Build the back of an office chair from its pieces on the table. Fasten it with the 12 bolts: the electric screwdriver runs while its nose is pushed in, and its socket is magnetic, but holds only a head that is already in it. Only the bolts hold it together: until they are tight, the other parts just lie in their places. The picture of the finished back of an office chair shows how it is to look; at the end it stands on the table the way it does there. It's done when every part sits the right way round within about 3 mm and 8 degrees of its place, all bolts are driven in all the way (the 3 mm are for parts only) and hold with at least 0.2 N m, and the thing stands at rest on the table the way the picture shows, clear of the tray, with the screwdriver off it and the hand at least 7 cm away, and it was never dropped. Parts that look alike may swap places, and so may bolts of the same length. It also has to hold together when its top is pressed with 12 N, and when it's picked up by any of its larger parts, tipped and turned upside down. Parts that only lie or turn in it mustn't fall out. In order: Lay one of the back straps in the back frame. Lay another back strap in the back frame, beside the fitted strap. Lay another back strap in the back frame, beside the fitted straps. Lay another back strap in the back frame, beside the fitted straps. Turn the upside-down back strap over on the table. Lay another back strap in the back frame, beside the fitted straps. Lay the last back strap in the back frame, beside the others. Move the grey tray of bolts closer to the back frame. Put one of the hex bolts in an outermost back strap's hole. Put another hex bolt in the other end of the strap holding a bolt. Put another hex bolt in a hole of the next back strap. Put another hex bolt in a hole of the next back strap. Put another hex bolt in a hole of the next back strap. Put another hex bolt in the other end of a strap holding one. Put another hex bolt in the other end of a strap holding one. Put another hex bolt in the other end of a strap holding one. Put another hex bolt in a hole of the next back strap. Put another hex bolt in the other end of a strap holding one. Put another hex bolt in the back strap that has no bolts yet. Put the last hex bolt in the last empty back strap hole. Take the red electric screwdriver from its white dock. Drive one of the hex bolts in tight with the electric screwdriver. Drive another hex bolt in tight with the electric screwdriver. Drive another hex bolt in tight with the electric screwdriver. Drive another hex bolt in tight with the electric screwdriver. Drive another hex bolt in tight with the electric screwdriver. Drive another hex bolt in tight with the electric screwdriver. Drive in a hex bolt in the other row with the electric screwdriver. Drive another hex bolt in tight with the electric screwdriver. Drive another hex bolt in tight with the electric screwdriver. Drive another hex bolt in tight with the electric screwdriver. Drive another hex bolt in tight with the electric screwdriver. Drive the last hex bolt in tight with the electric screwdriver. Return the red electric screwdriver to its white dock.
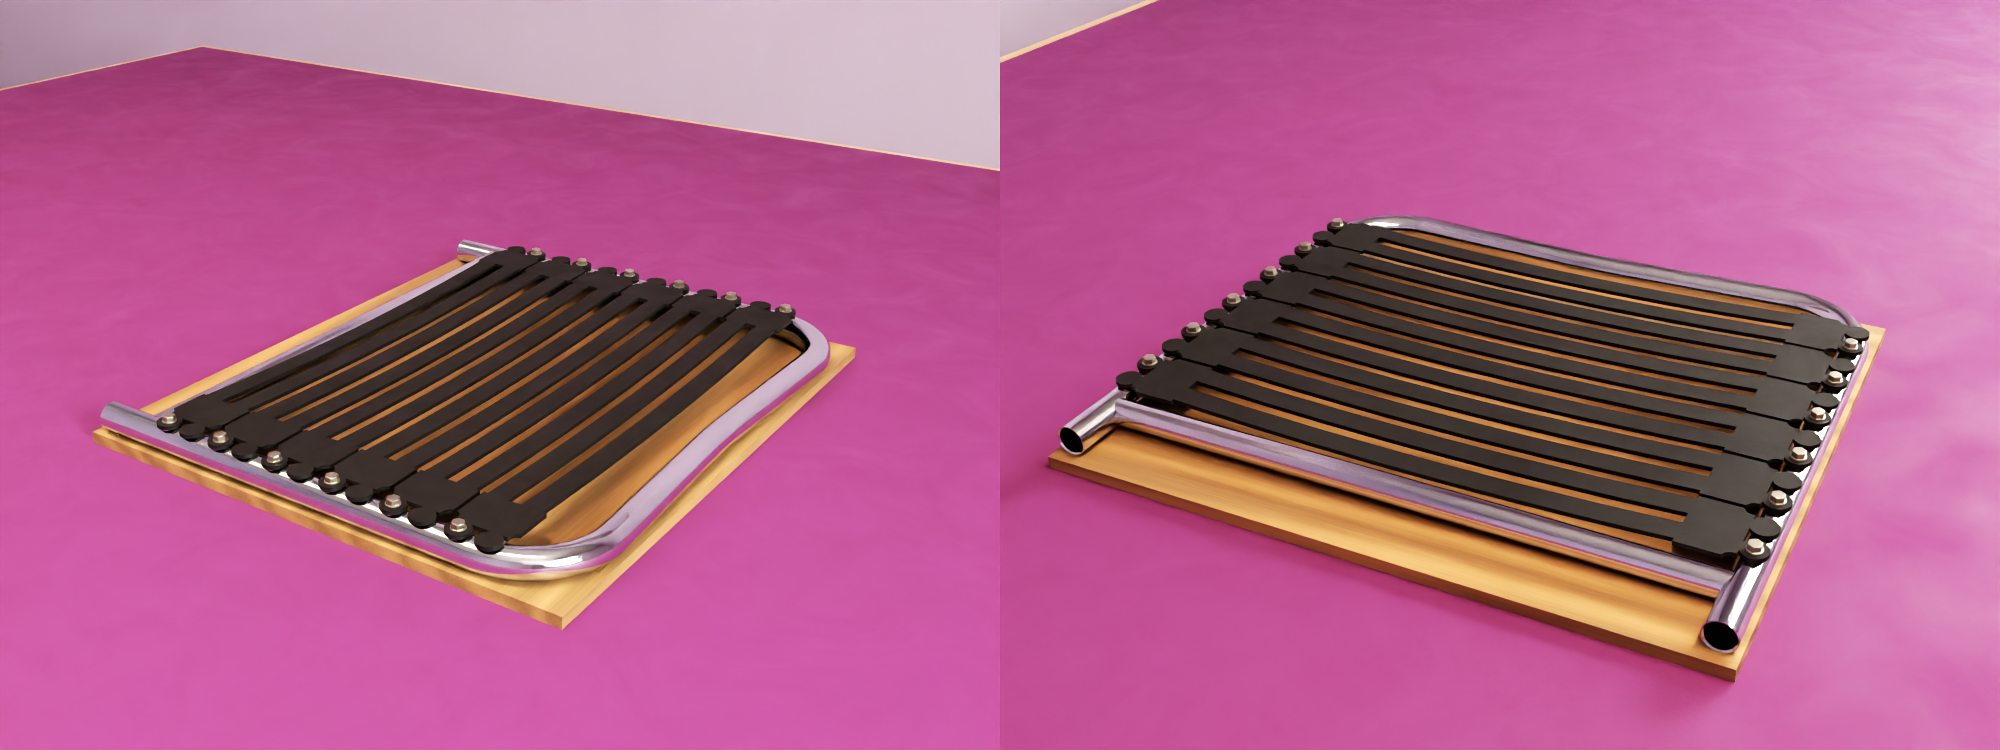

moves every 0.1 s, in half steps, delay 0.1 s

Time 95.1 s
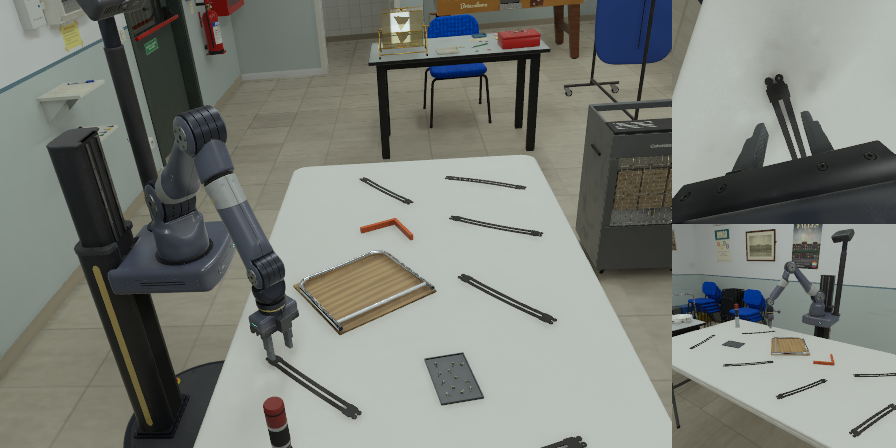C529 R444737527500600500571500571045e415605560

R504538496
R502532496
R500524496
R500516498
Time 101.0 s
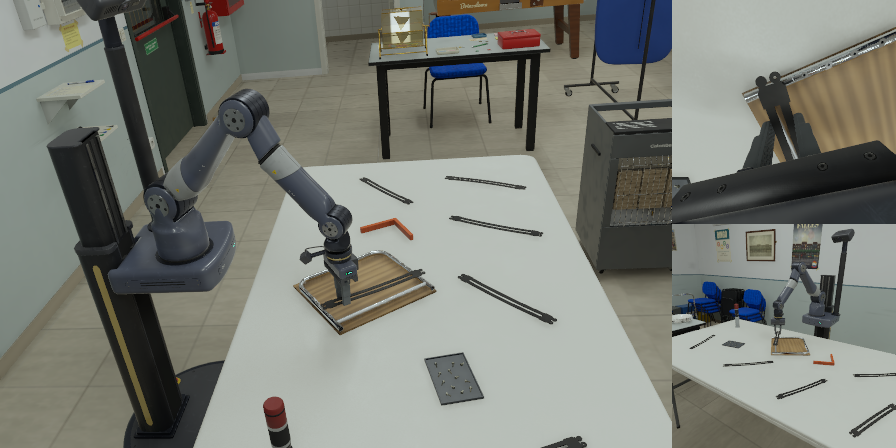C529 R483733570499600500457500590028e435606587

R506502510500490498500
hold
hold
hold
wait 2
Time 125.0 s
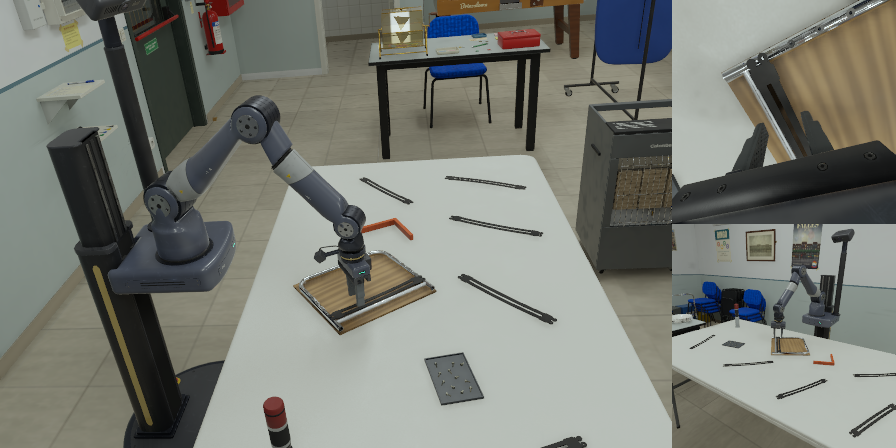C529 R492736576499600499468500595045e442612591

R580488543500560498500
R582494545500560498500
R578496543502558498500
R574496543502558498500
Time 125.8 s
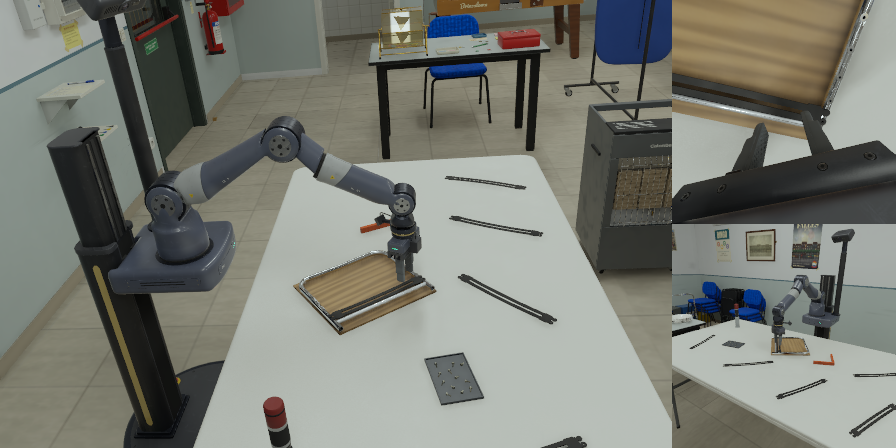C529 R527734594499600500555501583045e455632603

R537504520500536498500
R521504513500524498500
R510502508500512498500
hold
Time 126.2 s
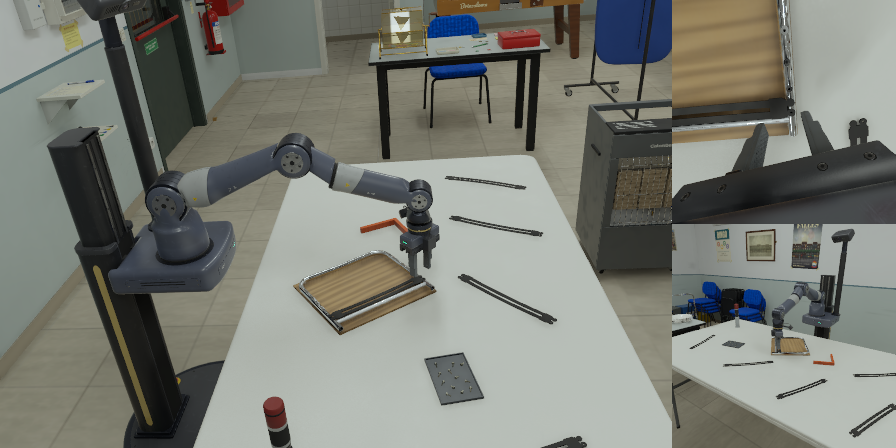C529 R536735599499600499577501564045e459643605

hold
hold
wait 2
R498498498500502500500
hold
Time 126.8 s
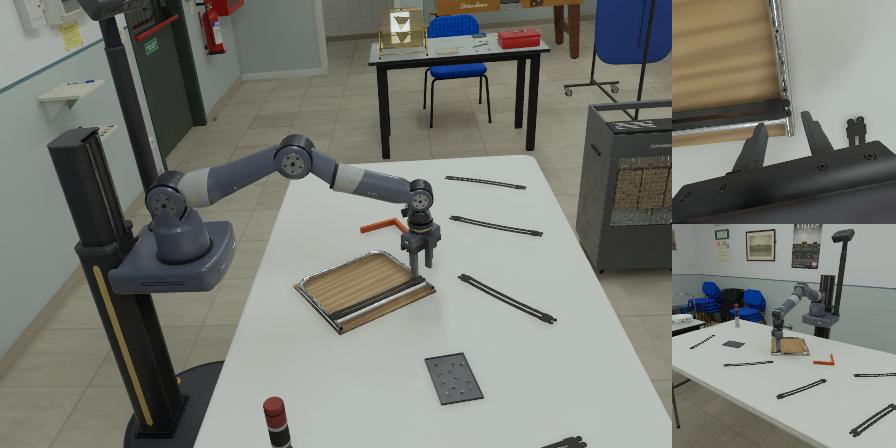C529 R537735600500600499578501563045e459643606

R498500500 B503500500
B514500500
B529500500
B542500500
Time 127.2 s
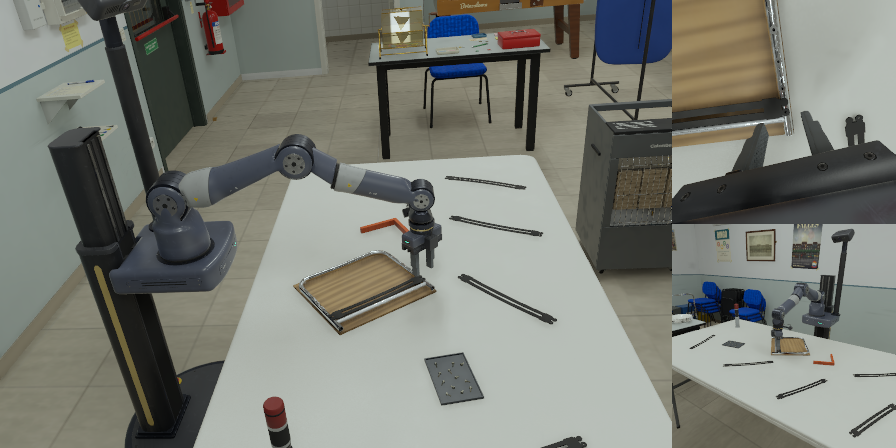C529 R539735600500600499578500562045e462644605

B551500500
B554500499
B552500499
B544499500
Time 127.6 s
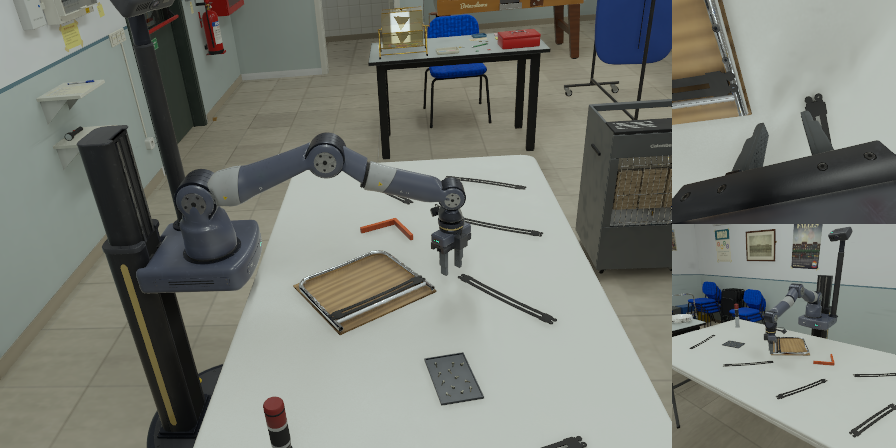C529 R560735598500600499578501562045e483644604

B529499500
B513500500
hold
hold
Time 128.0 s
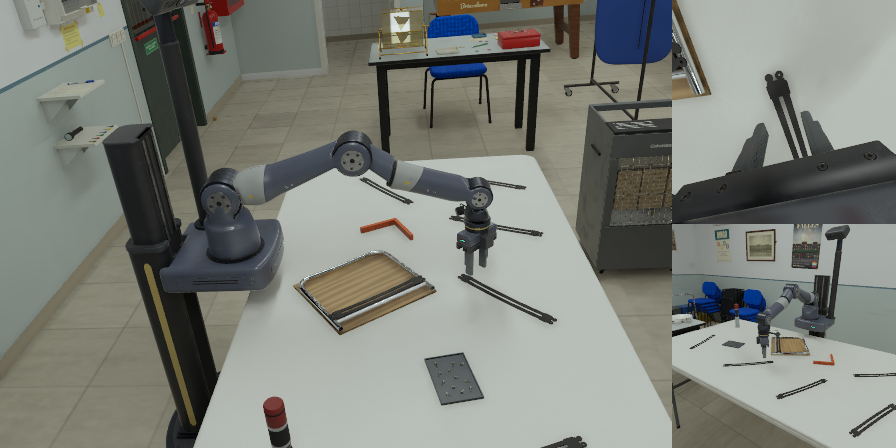C529 R574735596500600499578501562045e496643602

hold
hold
hold
hold
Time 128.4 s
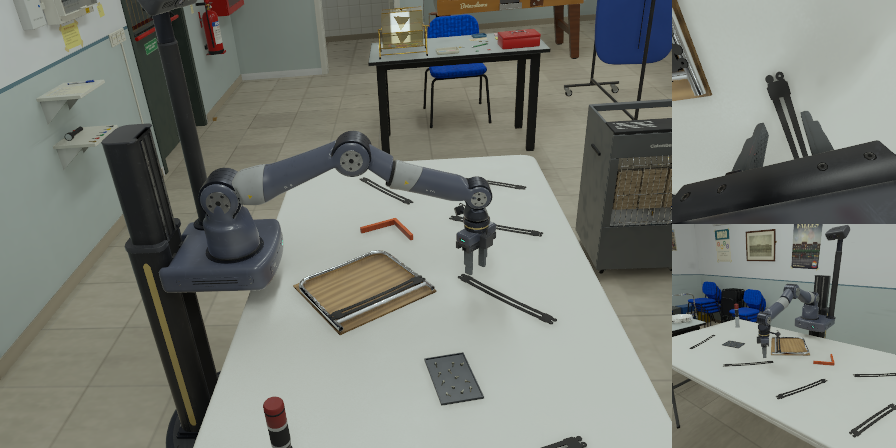C529 R574735596500600499578501562045e496644602

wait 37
R500512498
R502528494
R504536492
R504536494
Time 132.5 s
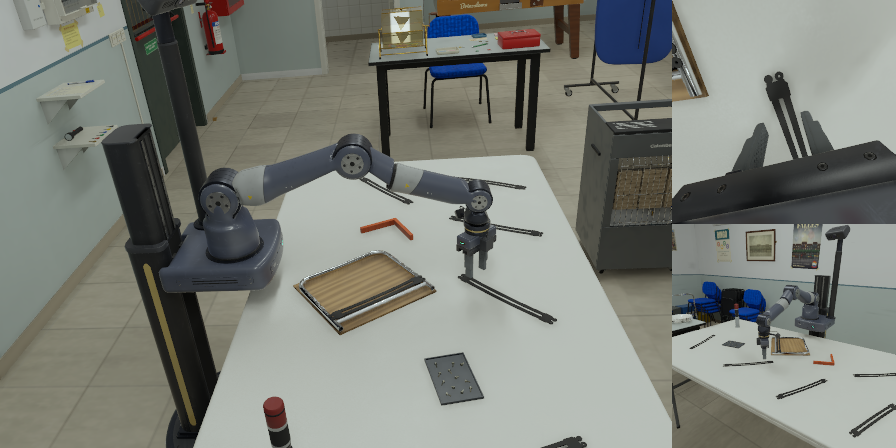C529 R574738596500600499578501562045e497646602

R502530498
R500524500
R498514500
R498508500
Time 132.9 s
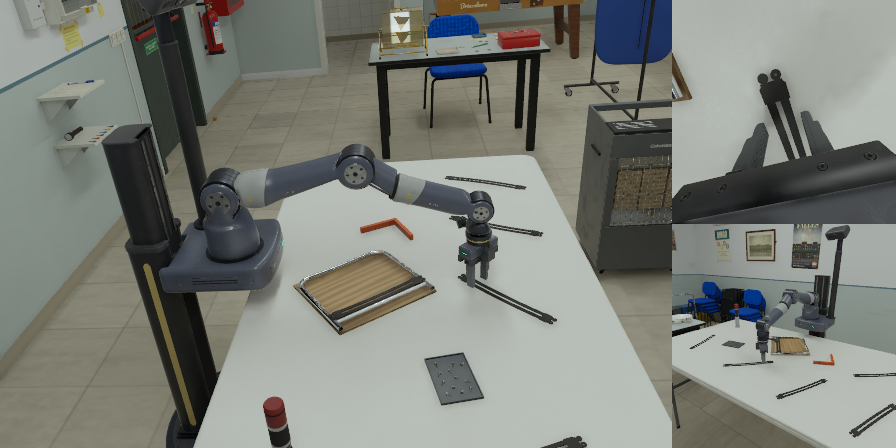C529 R575745595500600499578501562045e498653601

R498506500
R498504500
hold
R498500500500500500494
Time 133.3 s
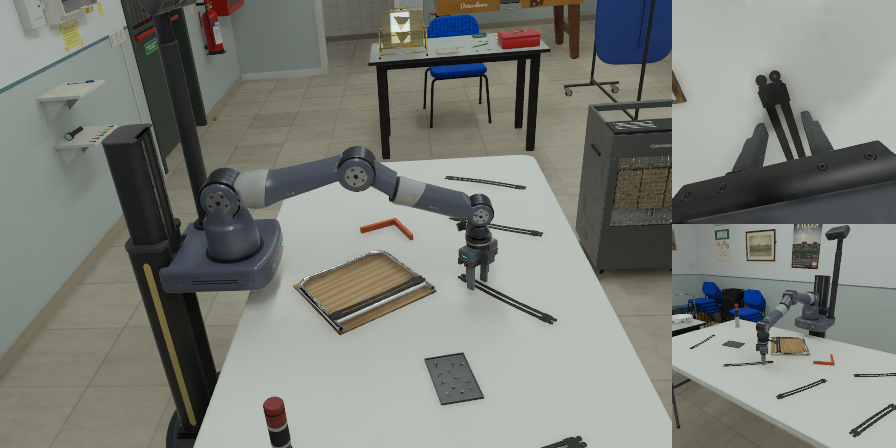C529 R575747595500600499578501562045e498654602

hold
R498498500500500500494
hold
R498498500500500500494
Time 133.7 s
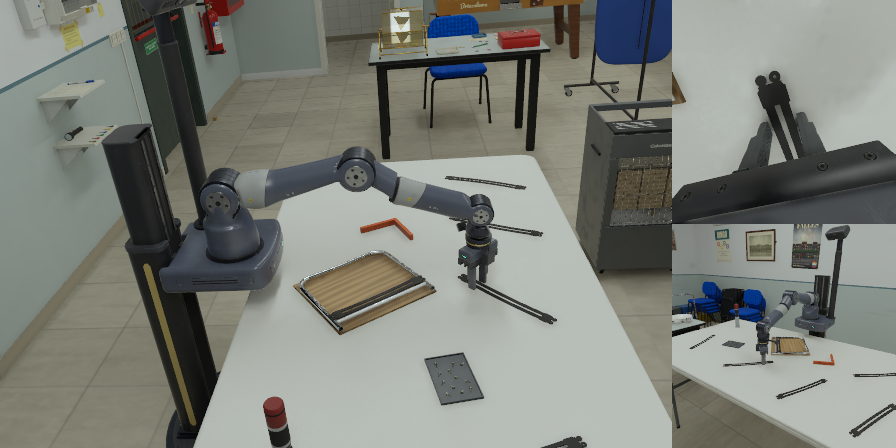C529 R575747595500600499578501562034e498654602

hold
R498498500500500498494
hold
hold
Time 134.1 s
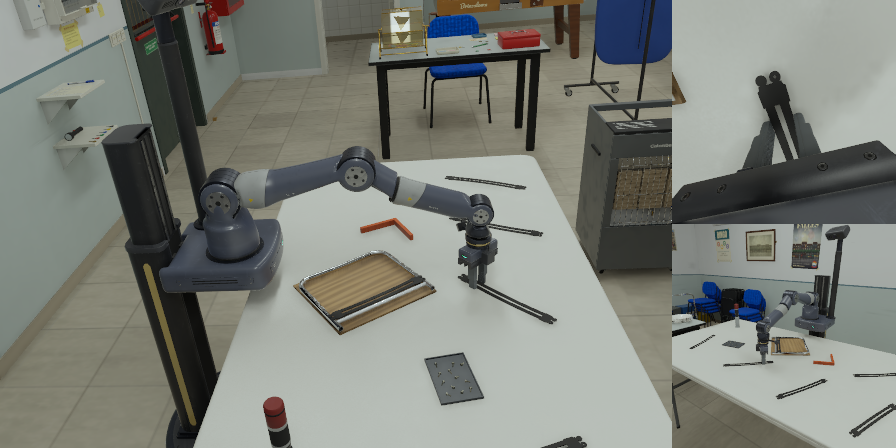C529 R575747595500600499578501562028e498654602

R500498498
hold
hold
hold
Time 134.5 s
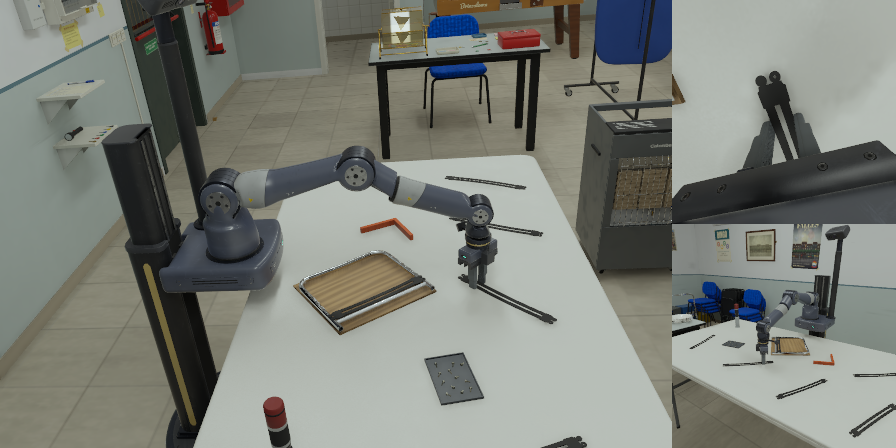C529 R575747595500600499578500562028e498654602

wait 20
R498494500
R496488500
R492478502500504500500
R484470503500512500500
R468468503500528500500
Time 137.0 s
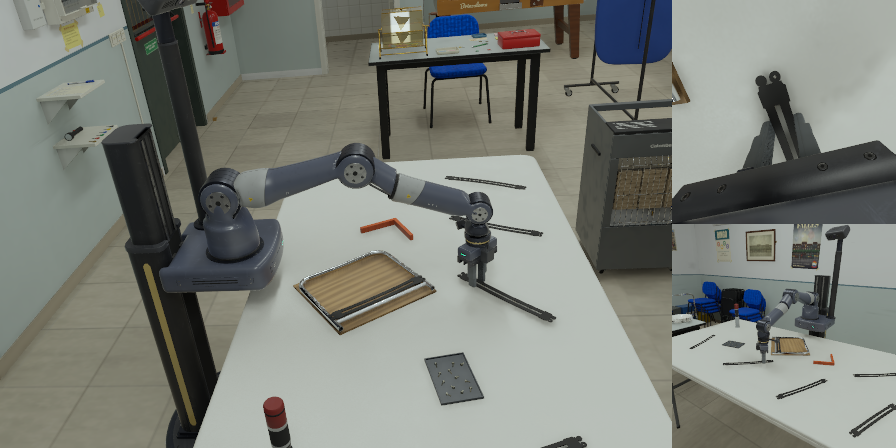C529 R574745595500600499579500561028e498651602

R454468506502544500500
R444472508502552500500
R438476509500556502500
R436480509500554502500
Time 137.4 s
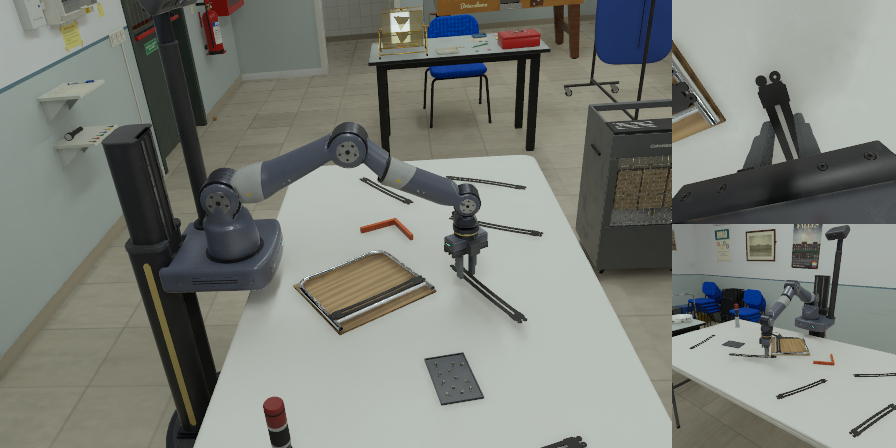C529 R566739597501600500594499535028e493635602

R436482509500554500500
R434484509500556500500
R434486511500556500500
R434488509500556500500
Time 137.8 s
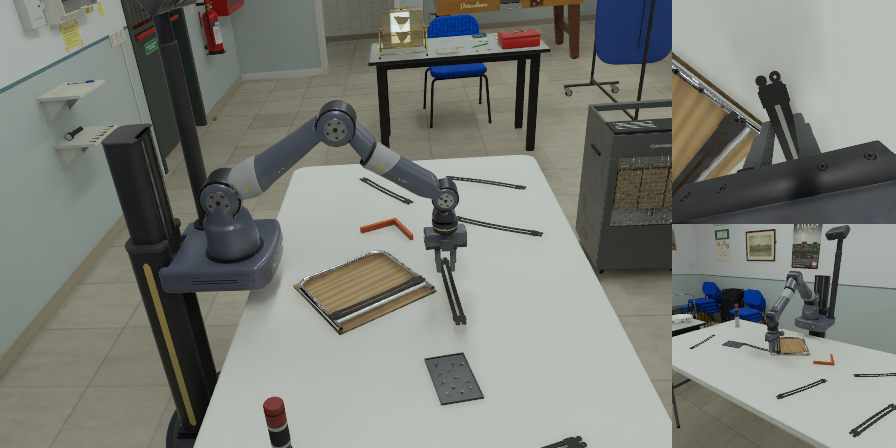C529 R552735599500600500600500494028e487621603

R436488507500556500500
R436490507500556502500
R436492507500554502500
R438496509500554500500
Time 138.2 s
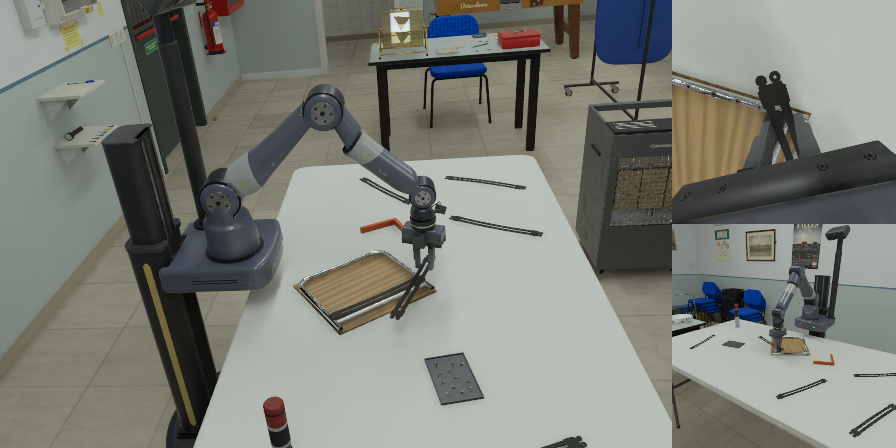C529 R538733601500600499588500452028e481611604

R442496508500554500500
R452496506500548500500
R462498504500540500500
R474502503500528500500
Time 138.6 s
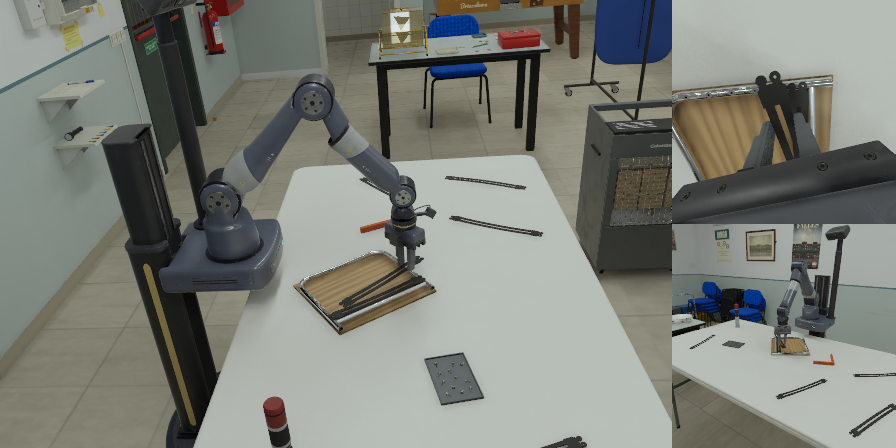C529 R526732603500600499562499422028e476605605

R486504503500516500500
R492502500500508500500
hold
hold
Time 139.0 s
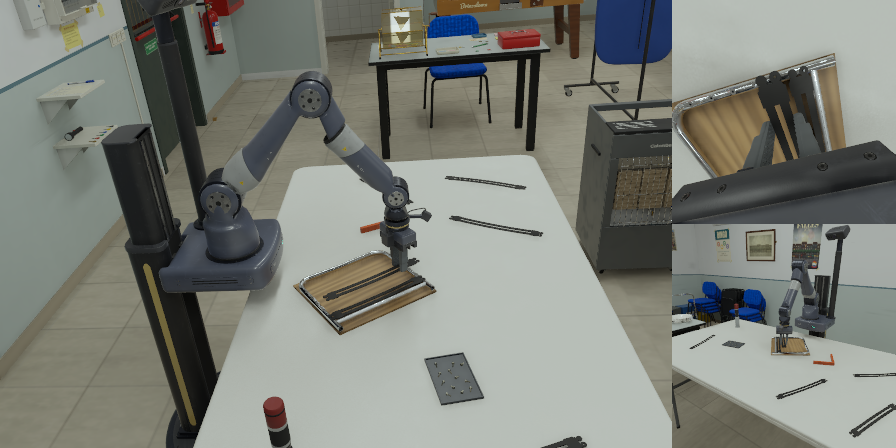C529 R522733603500600499550499413028e475604606

hold
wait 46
R496506498
R494524496
R492536496502502500500
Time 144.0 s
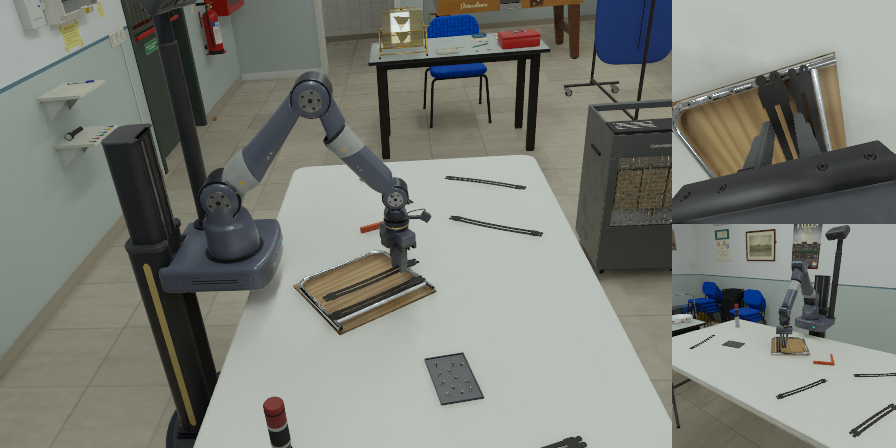C529 R522734603500600499550499413028e475604605

R494530498
R496518498500500500500
R496512498
R498510498
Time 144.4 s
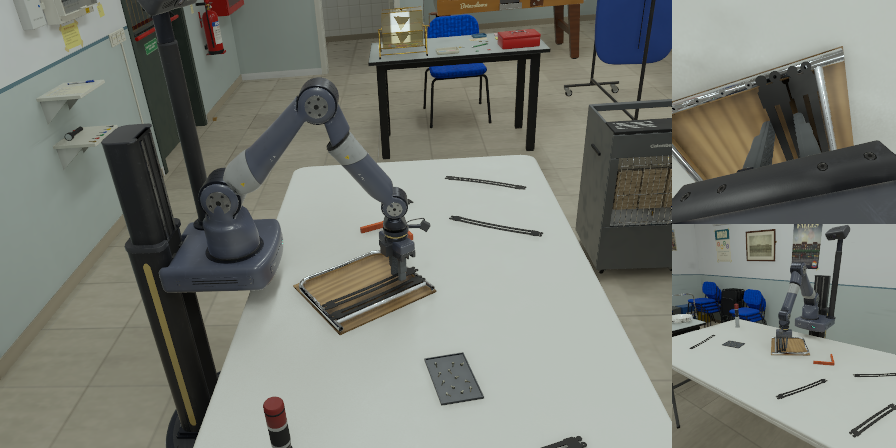C529 R521740603500600500549500413028e478608605

R498506498
R496502498
R496500498
hold
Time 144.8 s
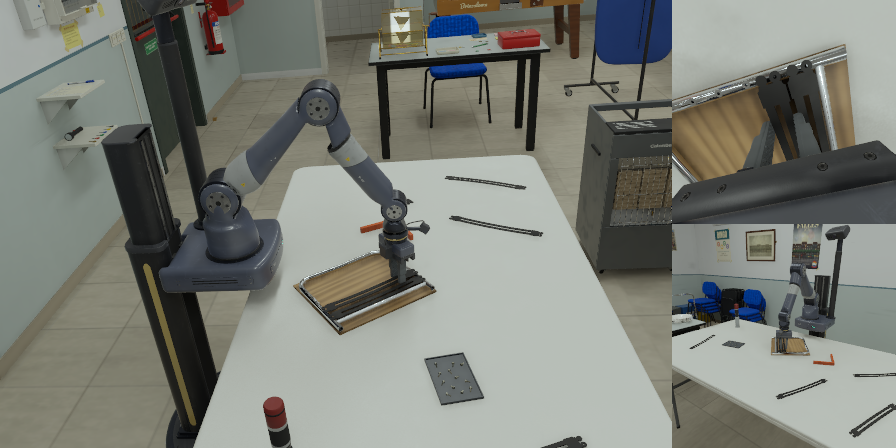C529 R521742602500600500549500413028e479609605

R500498498
hold
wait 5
R498500502
hold
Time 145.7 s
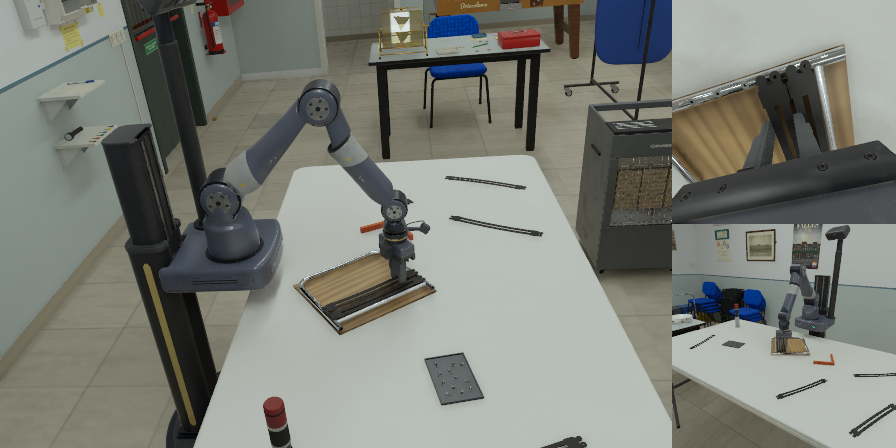C529 R521742602500600500549500413028e479609604

hold
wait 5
R500498500500500500515
R500498500500500500504
hold
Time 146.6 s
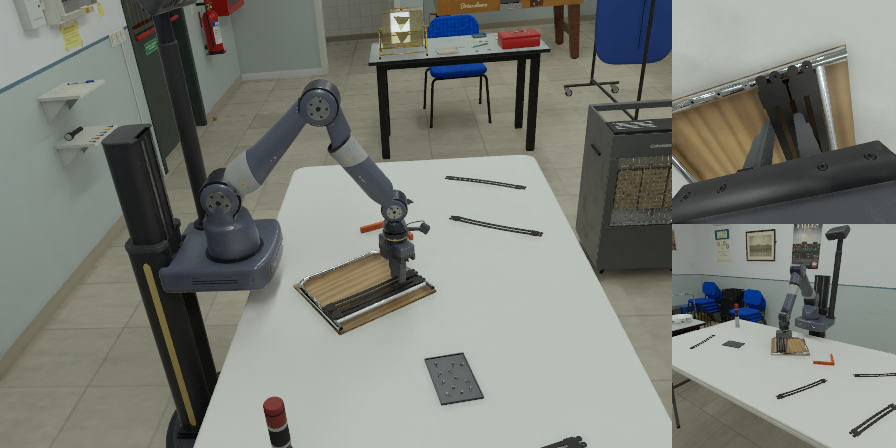C529 R521742603500600500549500413032e479609605

hold
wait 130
R498496498
R498490498500500500513
R498482506500496500500
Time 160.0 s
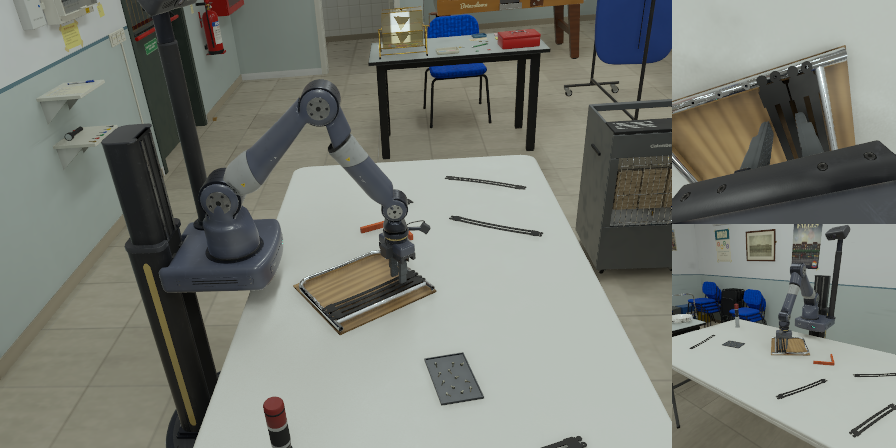C529 R521742602500600500549500413032e479609605

R497478520500492500500
R494478546500482502500
R491480570500470506500
R490482591500462506500
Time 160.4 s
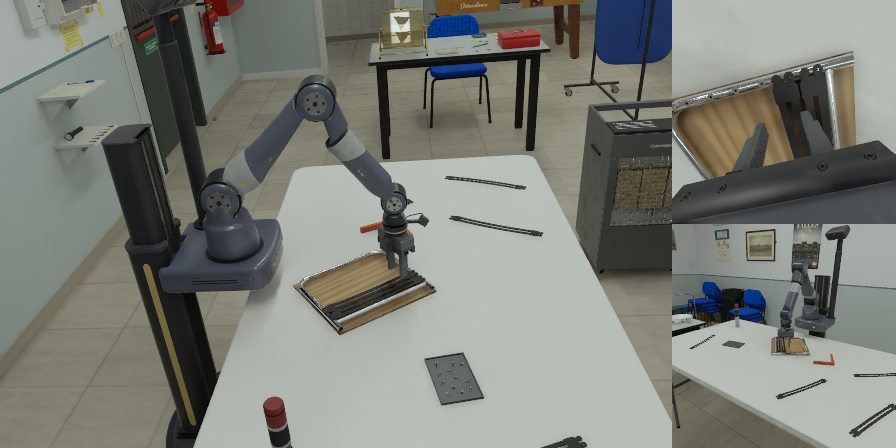C529 R521738607499600500556500417045e477607608

R488486603500460506500
R488488603500460506500
R490488605500460506500
R492490598500462506500
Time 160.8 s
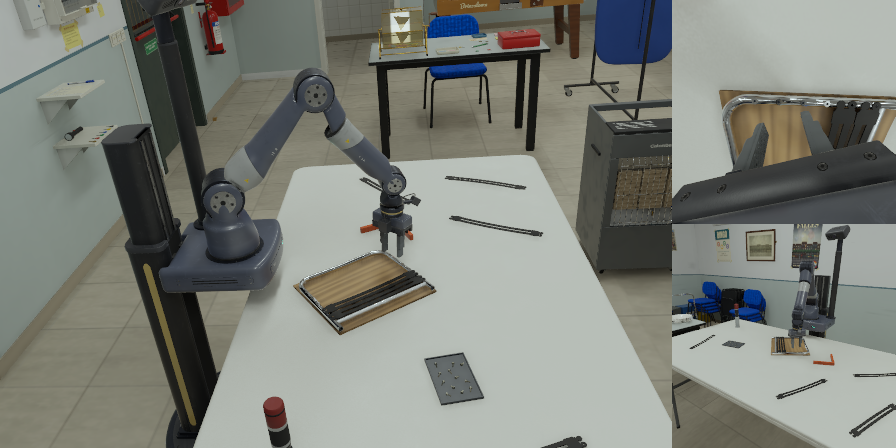C529 R519735629495600498578503437045e475606621

R496492594500462506500
R498494592502462504500
R498494598502462504500
R496496602502464502500
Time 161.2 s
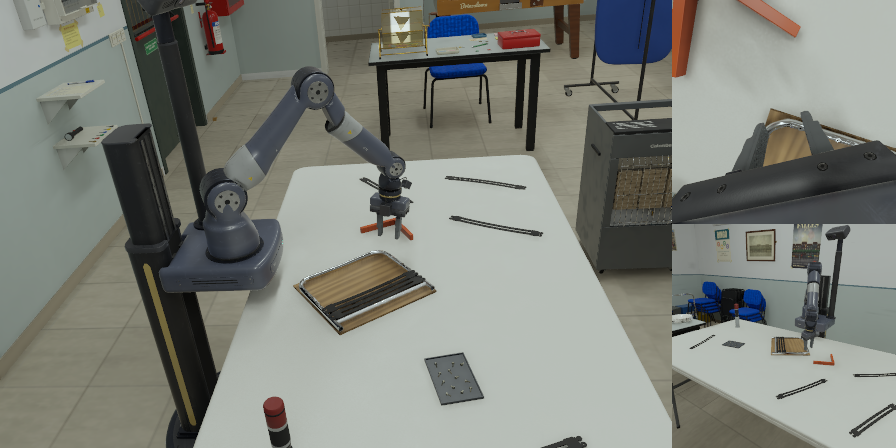C529 R518733651492600496592506462045e474608634

R494498600502466502500
R492500600502466502500
R494502598502466500500
R492502596502466500500
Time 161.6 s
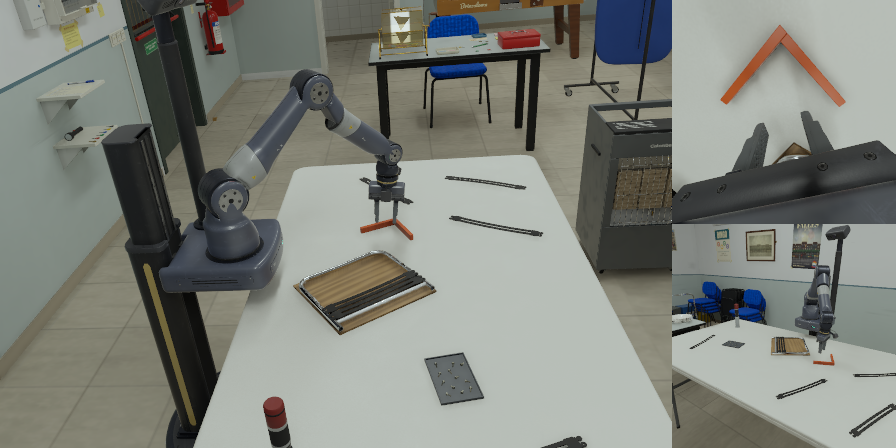C529 R517733673491599494599508488045e472613647

R490502599504468500500
R490502601504468498500
R490500599504468498500
R494498596506470498500
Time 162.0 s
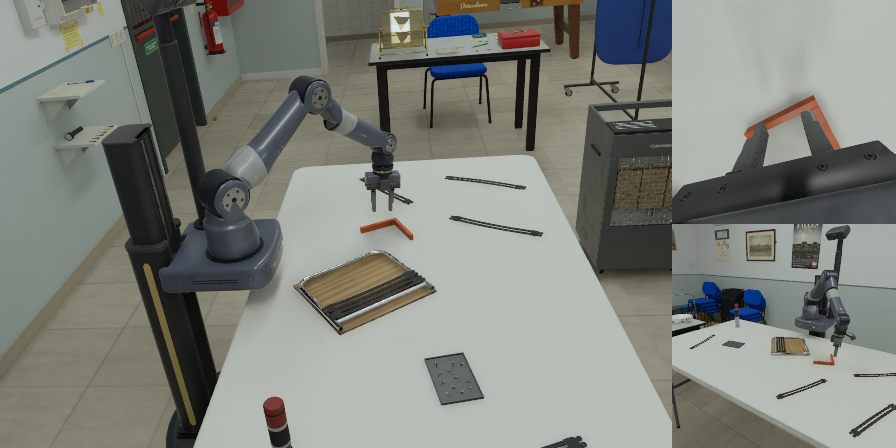C529 R516734696493600493599508514045e469620658

R498498600506470498500
R498500600506470496500
R496502604506470496500
R496502594506474496500
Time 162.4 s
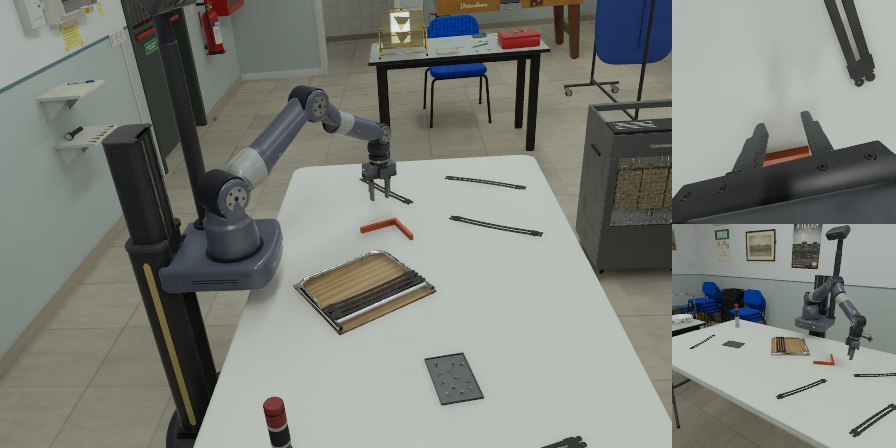C529 R515734718496600495593505536045e467630669

R497502574506478496500
R498502556506482496500
R500502536504488498500
R501500516504494498500
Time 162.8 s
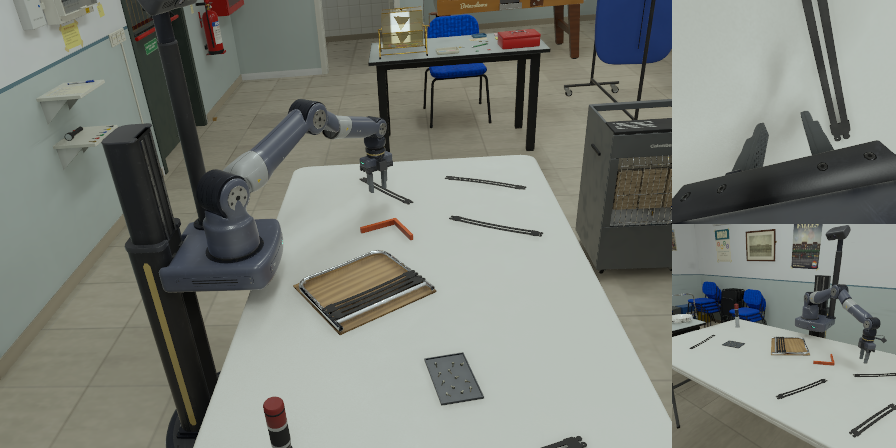C529 R514734735500600498585501552045e465642676

R498500504
hold
hold
hold
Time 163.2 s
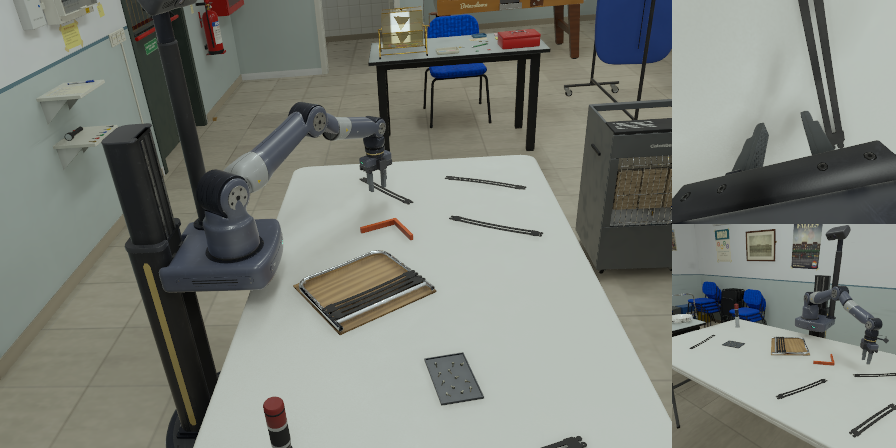C529 R515735738500600500584500555045e464644677

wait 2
B499504500
B497514500
B493529500
B490542500
